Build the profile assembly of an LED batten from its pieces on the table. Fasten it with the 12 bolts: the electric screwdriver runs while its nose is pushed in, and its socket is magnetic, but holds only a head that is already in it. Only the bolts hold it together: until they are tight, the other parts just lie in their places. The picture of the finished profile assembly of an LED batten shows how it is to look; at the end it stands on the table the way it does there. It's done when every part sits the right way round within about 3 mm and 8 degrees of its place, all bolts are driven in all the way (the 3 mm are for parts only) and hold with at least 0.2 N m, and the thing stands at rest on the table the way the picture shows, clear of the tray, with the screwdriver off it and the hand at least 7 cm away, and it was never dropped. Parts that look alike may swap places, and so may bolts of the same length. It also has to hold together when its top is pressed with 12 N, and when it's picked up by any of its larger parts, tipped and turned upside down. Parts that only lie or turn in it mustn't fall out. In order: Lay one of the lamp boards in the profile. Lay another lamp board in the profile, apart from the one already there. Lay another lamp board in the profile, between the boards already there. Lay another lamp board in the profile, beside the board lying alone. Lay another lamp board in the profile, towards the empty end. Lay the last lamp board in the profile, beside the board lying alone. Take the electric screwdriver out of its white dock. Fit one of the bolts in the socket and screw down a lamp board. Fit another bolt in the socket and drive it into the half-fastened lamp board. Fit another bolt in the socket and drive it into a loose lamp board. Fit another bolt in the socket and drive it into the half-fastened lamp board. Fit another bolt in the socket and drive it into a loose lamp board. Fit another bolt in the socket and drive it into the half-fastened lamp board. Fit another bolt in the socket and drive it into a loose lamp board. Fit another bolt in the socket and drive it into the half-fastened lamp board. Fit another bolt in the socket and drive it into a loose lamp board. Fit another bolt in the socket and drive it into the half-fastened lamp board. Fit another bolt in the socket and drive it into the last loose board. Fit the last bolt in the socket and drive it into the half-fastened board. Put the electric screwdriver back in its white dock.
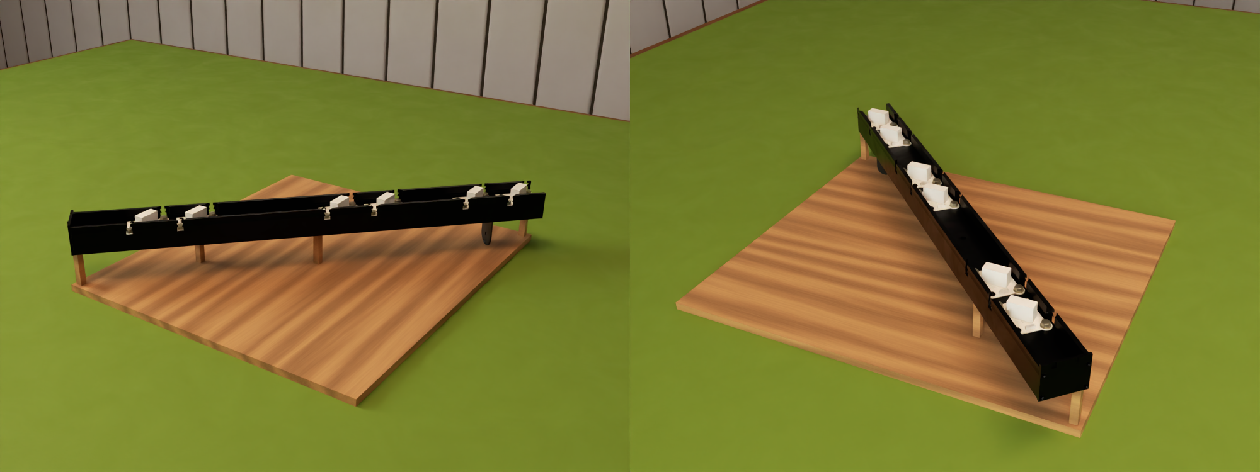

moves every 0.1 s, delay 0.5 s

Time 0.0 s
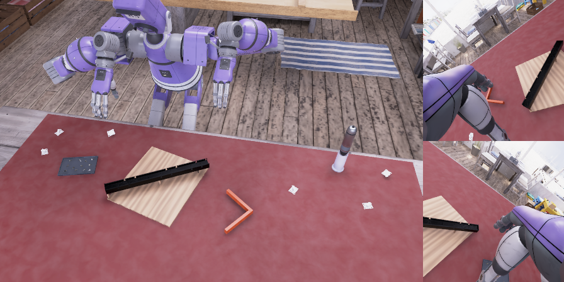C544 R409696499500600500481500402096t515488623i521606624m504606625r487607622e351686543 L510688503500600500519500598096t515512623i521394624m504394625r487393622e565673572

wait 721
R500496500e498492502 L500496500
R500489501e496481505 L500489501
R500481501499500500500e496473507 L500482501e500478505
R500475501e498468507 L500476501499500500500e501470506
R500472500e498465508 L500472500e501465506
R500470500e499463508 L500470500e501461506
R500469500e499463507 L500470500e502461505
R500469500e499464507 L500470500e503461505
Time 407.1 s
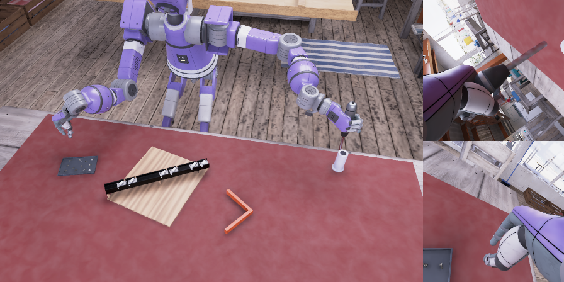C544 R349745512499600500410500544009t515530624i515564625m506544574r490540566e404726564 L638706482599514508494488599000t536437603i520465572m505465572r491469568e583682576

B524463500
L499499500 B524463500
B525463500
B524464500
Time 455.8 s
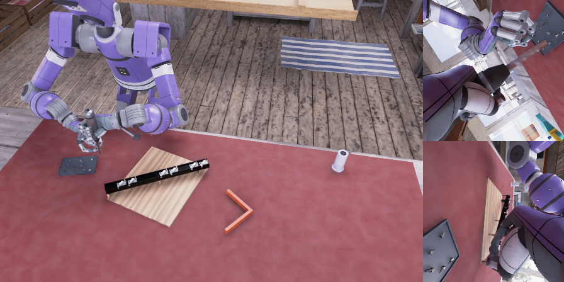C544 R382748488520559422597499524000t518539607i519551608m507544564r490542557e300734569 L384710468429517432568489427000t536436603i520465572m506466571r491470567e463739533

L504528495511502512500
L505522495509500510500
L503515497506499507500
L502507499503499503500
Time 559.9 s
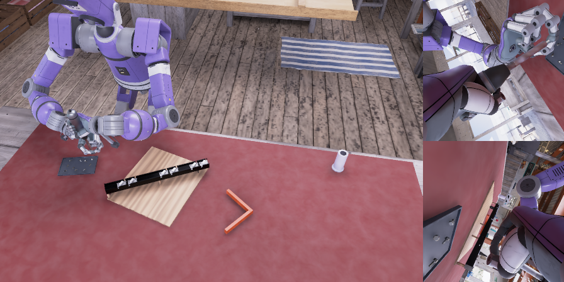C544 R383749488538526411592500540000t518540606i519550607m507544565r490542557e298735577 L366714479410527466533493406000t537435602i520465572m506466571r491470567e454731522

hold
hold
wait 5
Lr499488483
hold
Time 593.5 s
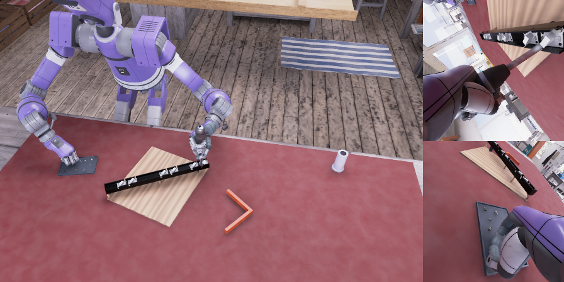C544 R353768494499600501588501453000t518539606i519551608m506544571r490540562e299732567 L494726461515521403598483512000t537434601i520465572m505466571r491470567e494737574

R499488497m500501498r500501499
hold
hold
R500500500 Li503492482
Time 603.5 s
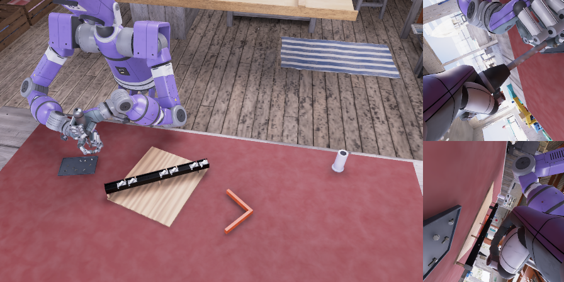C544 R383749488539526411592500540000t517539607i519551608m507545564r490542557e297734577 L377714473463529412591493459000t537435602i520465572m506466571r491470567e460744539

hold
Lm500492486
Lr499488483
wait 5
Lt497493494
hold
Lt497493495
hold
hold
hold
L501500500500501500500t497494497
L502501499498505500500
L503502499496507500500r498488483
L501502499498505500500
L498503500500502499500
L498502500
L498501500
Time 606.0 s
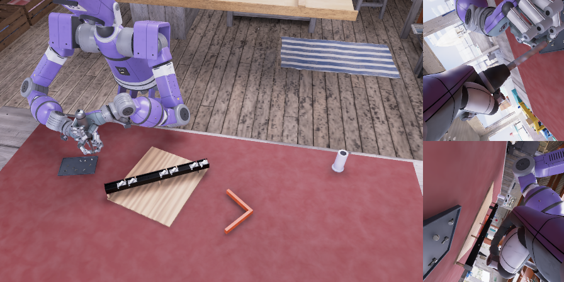C544 R383749488539526411592500540000t517539607i519551608m507545564r490542557e297734577 L378716472456525414588491453000t536434601i520465572m505466571r491470567e463743539

L499501500
L499501499
Lt498493496r500488483
L501500499
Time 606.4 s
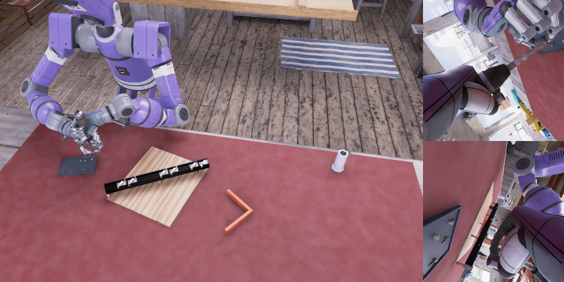C544 R383749488539526411592500540000t517539607i519551608m507545564r490542557e297734577 L377716472456525414588491453000t536435602i520465572m505466571r491470567e463743539

hold
L502499501
R500499501 L501499502
L499500502
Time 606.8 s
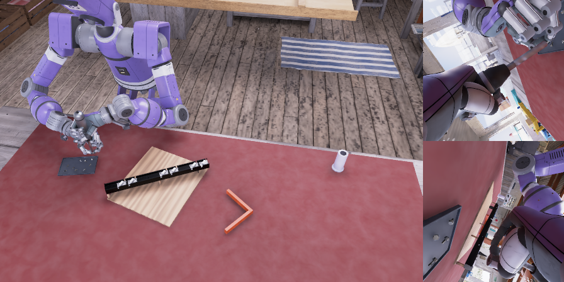C544 R383749488539526411592500540000t517539607i519551608m507545564r490542557e297734577 L377717472456525414588491453000t536435602i520465572m505466571r491470567e462744540

L498500501
L498500500
hold
L499500499t497493496r499488483
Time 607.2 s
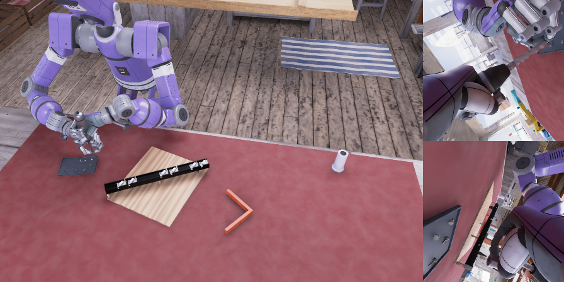C544 R383749488539526411592500540000t517539607i519551608m507545564r490542557e297734577 L377717472456525414588491453000t537435602i520465572m505466571r491470567e462744540

Rt500504498 L501500500
hold
L501499501
L500498501
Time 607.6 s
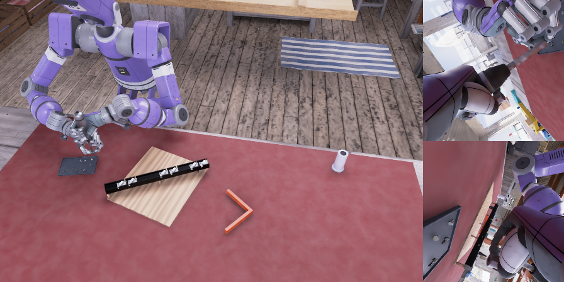C544 R383748488539526411592500540000t517539607i519551608m507545564r490542557e297734577 L376717472456525414588491453000t537435602i520465572m505466571r491470567e462744540

L500496500
L500494499
L500494500
L500494500
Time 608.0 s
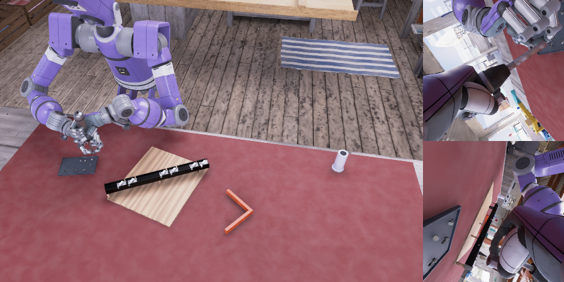C544 R383748488539526411592500540000t518539607i519551608m507545564r490542557e297734577 L377717472456525414588491453000t537435602i520465572m505466571r491470567e462744539

R500501500t501504498i501497498 L500493500
L501493499
hold
hold
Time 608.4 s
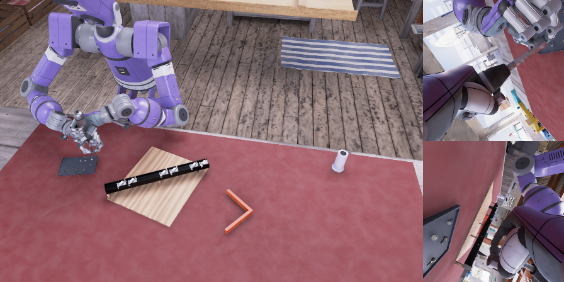C544 R383748488539525411592500540000t517539607i519551609m507545564r490542557e297734577 L377716472456525414588491453000t537435602i520465572m505466571r491470567e462743539

hold
hold
hold
hold
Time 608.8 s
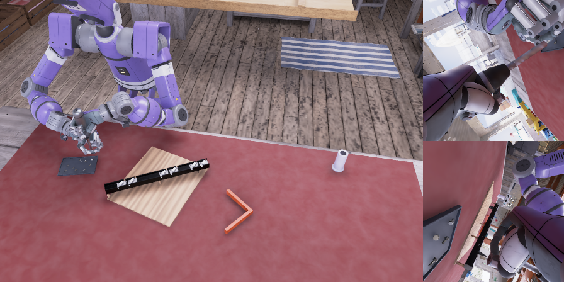C544 R383749488539526411592500540000t517541606i520550607m507545564r490542557e297734577 L377713472456524414588491453000t537435602i520465572m505466571r491470567e462742537

hold
hold
hold
Lr498488483
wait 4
Lr499488483
hold
hold
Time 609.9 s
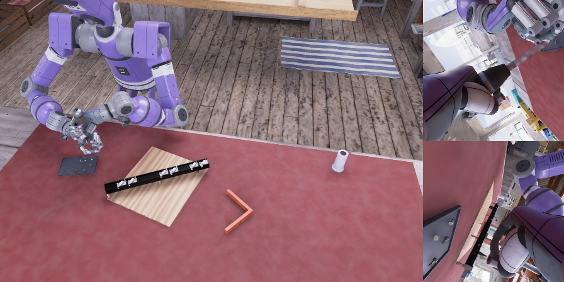C544 R383749488539526411592500540000t518541606i520550607m507545564r490542557e297734577 L377713472456525414588491453000t537435602i520465572m505466571r491470567e462742537

hold
hold
hold
Lr500488483
hold
hold
hold
Lt497492496
hold
hold
Lt497492495
Lr499488483
hold
Li502493482
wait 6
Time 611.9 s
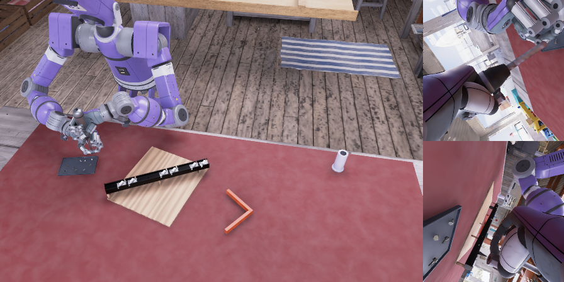C544 R383749488539526411592500540000t518541606i520550607m507545564r490542557e297734577 L377713472456525414588491453000t537435602i520465572m505466571r491470567e462742537

Lt497492494
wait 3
Lt497493496
hold
hold
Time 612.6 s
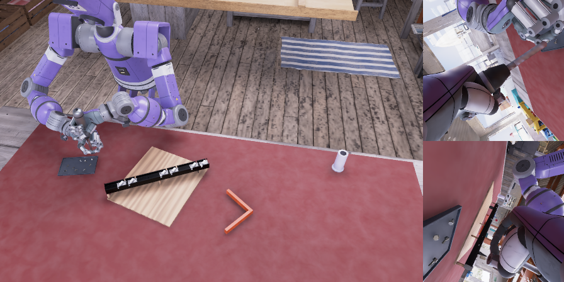C544 R383749488539526411592500540000t518541606i520550607m507545564r490542557e297734577 L377713472456525414588491453000t537434601i520465572m505466571r491470567e462742537

hold
Lt497493496m500492485r498488483
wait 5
Lr499488483
hold
hold
hold
hold
Lr500488483
hold
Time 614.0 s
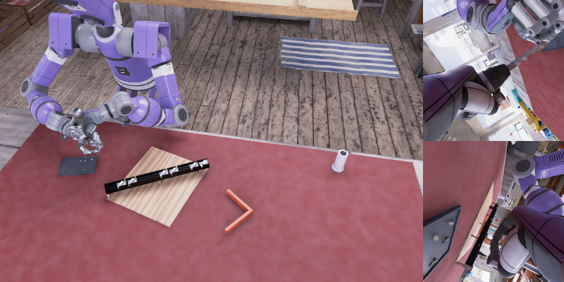C544 R383749488539526411592500540000t518541606i520550607m507545564r490542557e297734577 L377713472456525414588491453000t537434601i520465572m505466571r491470567e462742537

hold
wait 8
Lt498493496m501492486r499488483
hold
hold
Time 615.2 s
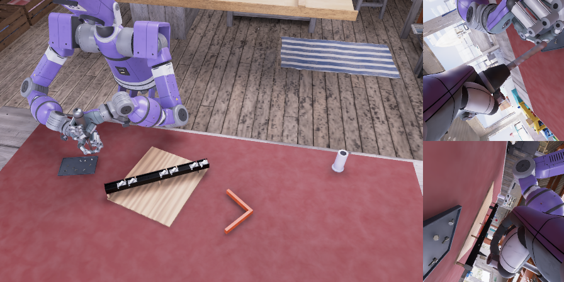C544 R383749488539526411592500540000t518541606i520550607m507545564r490542557e297734577 L377713472456525414588491453000t537434601i520465572m505466571r491470567e462742537

hold
hold
hold
Lm500492486
Lt497493496
hold
Li503492483
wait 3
Li502492483r498488483
hold
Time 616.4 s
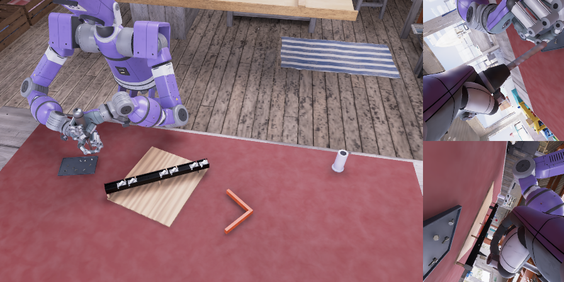C544 R383749488539526411592500540000t518541606i520550607m507545564r490542557e297734577 L377713472456525414588491453000t537435602i520465572m506466571r491470567e462742537

hold
Rt500502499i500499499m500500501r500500501 L500495500
Rt500498500i499504500m500499505r500499504 L502489500
R497500503t500494500i499509500m500498508r500499505 L513488500500498500500
R492500507t500493501i499509501m500499508r500499506 L527490499500495500500
R485500509505503503500t500495500i499506500r500499505 L539495499500493499500r499488483e523500512
R478498508512507507500t500498500i499503500 L545499499500492499500
R478496503518510508500 L547502498500491499500
R480496496522513509500 L548503498500491499500e529499525
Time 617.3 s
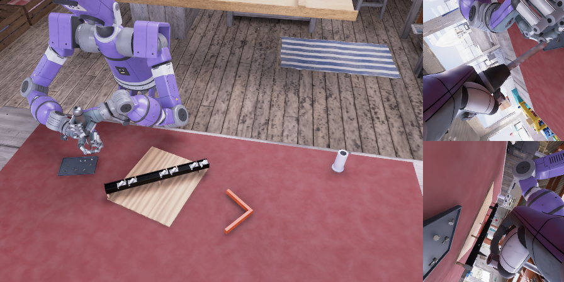C544 R383749488539526411592500540000t517540606i520552607m507544567r490541560e297734577 L378711471456524413588491453000t537435602i520465572m506466571r491470567e462741536

R482496491524515509500 L549503498499491499500
R482495490525516508500 L549502499499491499500
R482495490525515507500 L548502499500491499500r500488484e522497527
R482496490525515506500 L547503499500491498500
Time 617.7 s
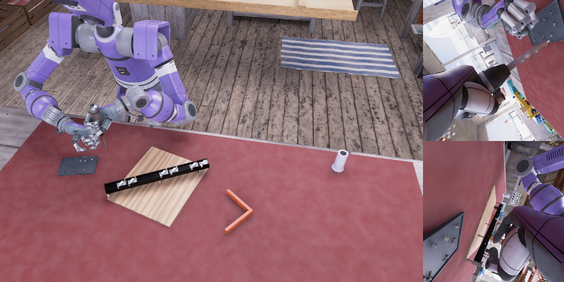C544 R375749491531539413594502534002t517534606i518560607m507543574r490540566e291729579 L396709471466523409592490463000t537435602i520465572m506466571r491470567e471741541

R483498491526516504500 L548503499500490498500
R484500491526516503500t500499500i500501500 L549502500500490499500e512499527
R485503490525516501500t500493501i499506500 L549502500500491499500
R486507490525516500500t499488501i498512500 L548502499500491498500
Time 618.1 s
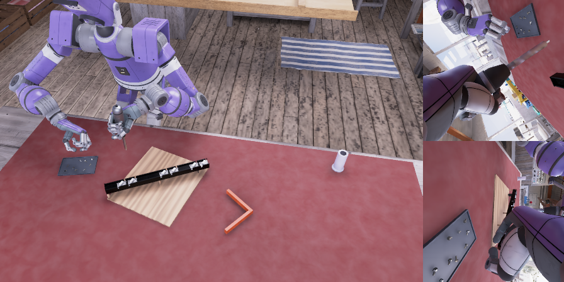C544 R366748488506570429599505513003t518534606i518560608m507543574r490540566e290725571 L418710470479522405596488476000t537435602i520465572m506466571r491470567e484739553

R487511490525516499500t498484502i498516500 L549502498500490498500
R488514491525516498500t498484506i498517507 L550503498500490499500r499488483e502501518
R490513492521514498500t498485513i499517516 L548503498500491499500
R493509494514510498500t499486514i499510515 L546503498500491499500i501492483
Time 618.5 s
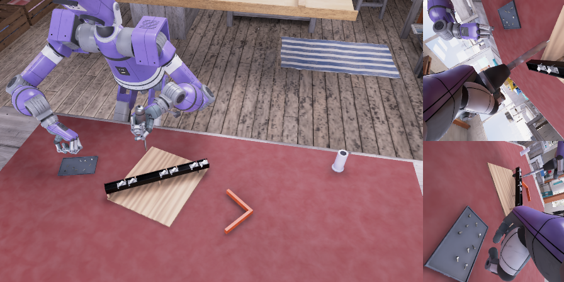C544 R358748485488592462599510493003t517533606i518561608m507543574r490540566e294720559 L439711470492521403599487489000t537435602i520465572m506466571r491470567e491738565

R496505497508506499500t501490510i500504508 L542504498500492499500m500492486
Ri500502503 L534506499500494499500t496493496
L526509499
L522510499501498500500
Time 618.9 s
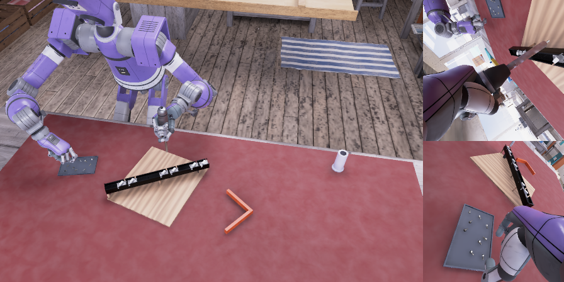C544 R352754483486599502595514473032t516515611i515581613m507543574r490540566e301717549 L461712469506520402599485503000t537435602i520465572m506466571r491470567e494737574

Rt499500500 L517509500
L511508500
L506505500i502493483
hold
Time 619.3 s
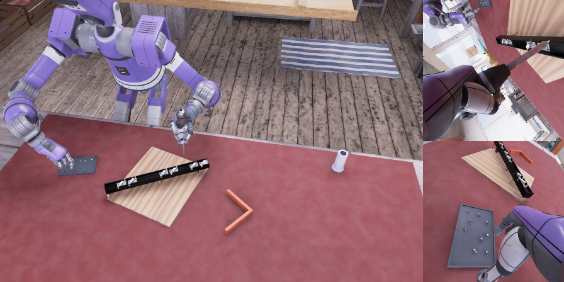C544 R351756482488598514593516468049t516502624i515590625m507543574r490540566e304716546 L479715468515518403598483512000t536435602i519465572m505466571r491470567e494737578

hold
hold
hold
hold
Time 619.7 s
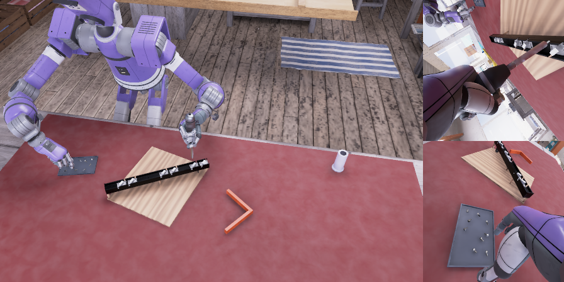C544 R351756482488598513593516468049t515503624i515591626m507543574r490540566e303716546 L485719468516519403598483513000t536435602i519465572m505466571r491470567e494737580

Lr498488483
Li503493482
hold
Lt498493496
hold
hold
Lr499488484
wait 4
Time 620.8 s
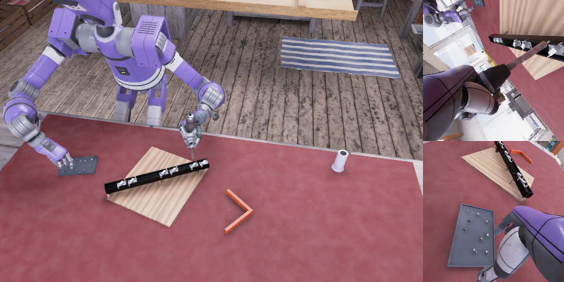C544 R351756482488598513593516468049t515503624i515591626m507543574r490540566e303716546 L486719468517519403598483514000t537435602i520465572m505466571r491470566e494737580

Lr500488483
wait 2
Li502492483
L501500500501500501500
L502500498502500501500
L503500497
L504501497502500500500
L504501496503500501500r499488483
L503500496
L503500496502500501500
L503500497502500500500
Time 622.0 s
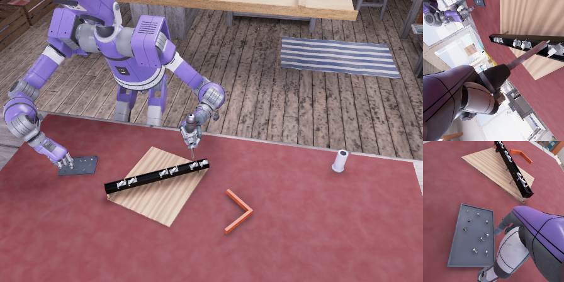C544 R351756482488598513593516468049t515503624i515591626m507543574r490540566e303716546 L486719468517519403598484514000t537435602i520465572m505466571r491470567e494737580

L504500496503500500500
L504501496503500501500
L503501496
L503500497502500500500
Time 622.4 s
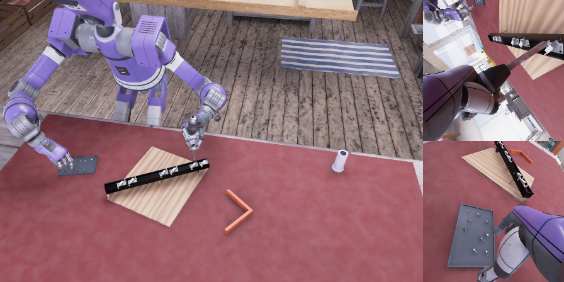C544 R351756482488598513593516468049t515503624i515591626m507543574r490540566e303716546 L488720466517522404598485513000t537435602i520465572m505466571r491470567e495736578

L502501497503500500500
L501503498503500501500
L501505499r498488483
L500505500m501492486
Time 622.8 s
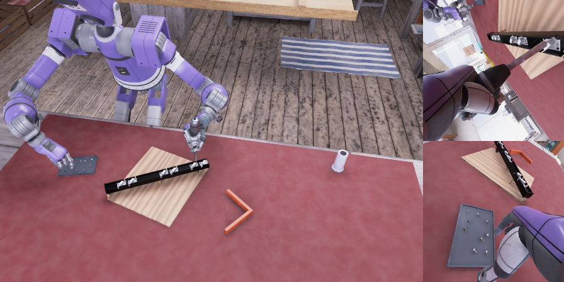C544 R351756482488598513593516468049t515503624i515591626m507543574r490540566e303716546 L489721464516525404598485513000t537435602i520465572m505466571r491470566e497734576

L499505500
L500504501
L500502501
L500501500
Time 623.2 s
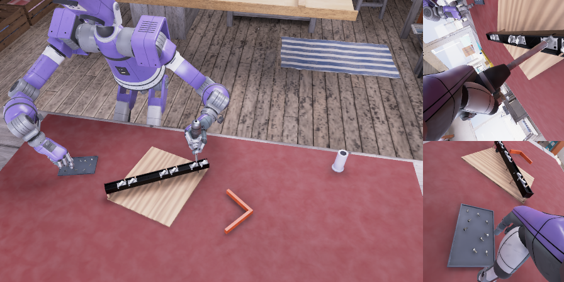C544 R351756482488598513593516468049t515503624i515591626m507543574r490540566e303716546 L490722463516527405598485512000t537435602i520465572m505466571r491470566e498733575

L500501501
L500501502500500500500m500492486r499488484
L499500504498500499500i501492482
L498499505497500499500
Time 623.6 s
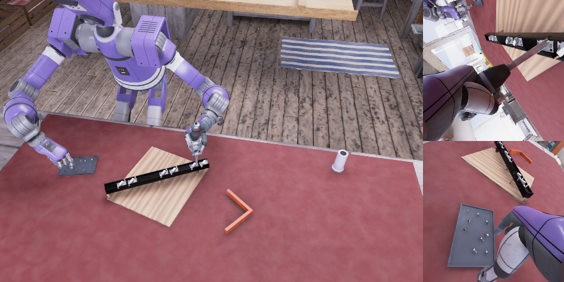C544 R351756482488598513593516468049t515503624i515591626m507543574r490540566e303716546 L490724463516527405598485512000t537435602i520465572m506466571r491470566e497734575

L498499505497500499500
L498499505497500499500
L499500504498500499500
L499500503499500499500
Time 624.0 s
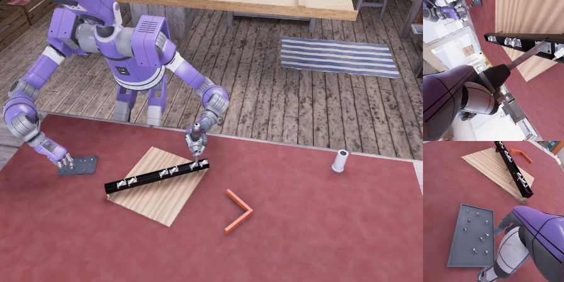C544 R351756482488598513593516468049t515503624i515591626m507543574r490540566e303716546 L490725463516527405598485512000t537435602i520465572m506466571r491470566e496735576

L499501501500500500500i502492482r500488483
L500502500
L500499500
hold
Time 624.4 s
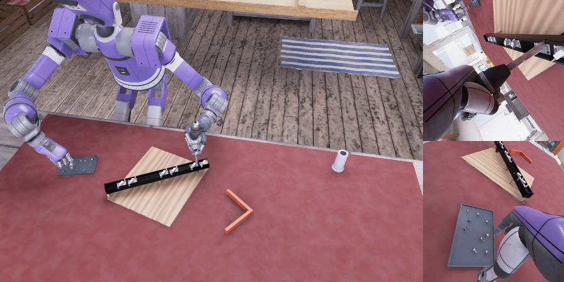C544 R351756482488598513593516468049t515503624i515591626m507543574r490540566e303716546 L490725465516521404598484513000t537435602i519465572m505466571r491470567e494737579

hold
Lt497493495
hold
hold
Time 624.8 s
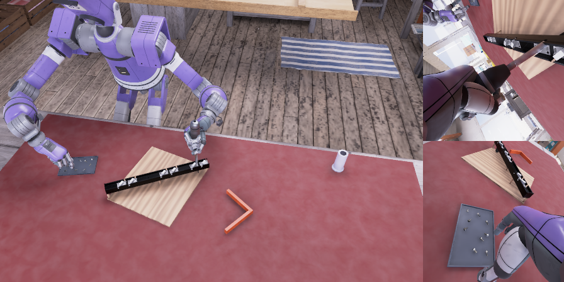C544 R351756482488598513593516468049t515503624i515591626m507543574r490540566e303716546 L489725465517519403598484514000t537435602i519465572m505466571r491470566e493738579

hold
hold
Li503493483
Lt498494497r499488483
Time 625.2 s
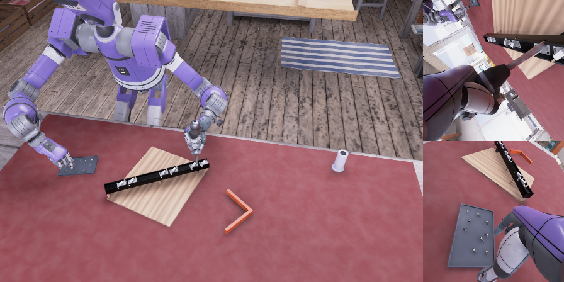C544 R351756482488598513593516468049t515503624i515591626m507543574r490540566e303716546 L489725465517519403598484514000t536434601i519465572m505466571r491470566e493738579

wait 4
L500498500
L500498499
L501499499
L501500500i502492483
L500500500
hold
Lr498488483
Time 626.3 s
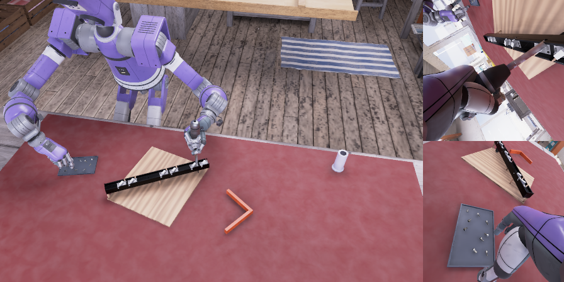C544 R351756482488598513593516468049t515503624i515591626m507543574r490540566e303716546 L489724465517519403598484513000t537435602i520465572m506466571r491470566e493738579

hold
hold
hold
hold
hold
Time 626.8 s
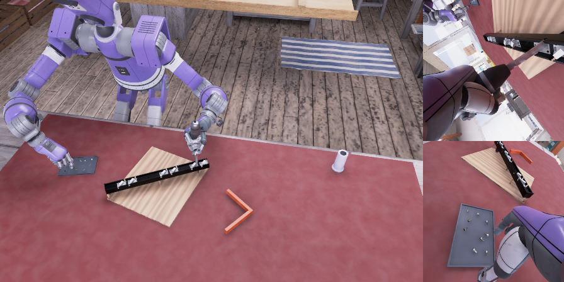C544 R351756482488598513593516468049t515503624i515591626m507543574r490540566e303716546 L490725465517519403598484514000t537435602i520465572m506466571r491470566e494738579

hold
hold
Lr499488484
hold
Li501492482
hold
hold
Lt497493496
Lr500488483
hold
hold
Li502492483
hold
hold
hold
hold
Lr499488483
hold
hold
hold
hold
hold
Li503493482
hold
hold
hold
hold
hold
hold
Lr498488483
Lt497494497
Li502492483
hold
hold
Lt497493496
hold
Lr499488483
hold
hold
hold
hold
hold
Lr500488484
hold
Lt497493495
Lm500492486
hold
hold
Lr499488483
hold
hold
hold
Lt497494497
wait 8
Lr498488483
hold
Li501492482
hold
hold
hold
Lr499488483
hold
Li502493482
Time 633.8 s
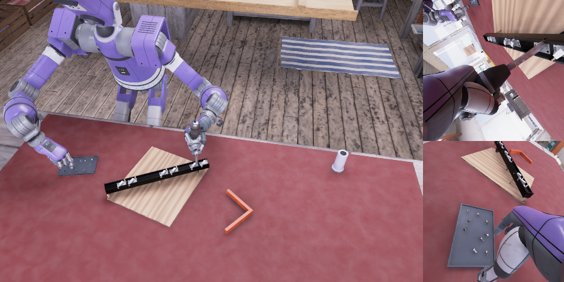C544 R351756482488598513593516468049t515503624i515591626m507543574r490540566e303716546 L490724465517519403598484514000t536435602i519465572m505466571r491470566e494738579

hold
Lr500488483
R502500501500505500500t500504496i500495493
R504500503499511499500t500510489i500489485
R506501506498518499500t501512483i501489483
R508501508498525499500t501510486i502490489
R510502508497528498500t501510492i502490496 Li503493482
R511502508497529499500t501510497i501490499
R510501508497529499500t501511499i501488500 Lm501492486
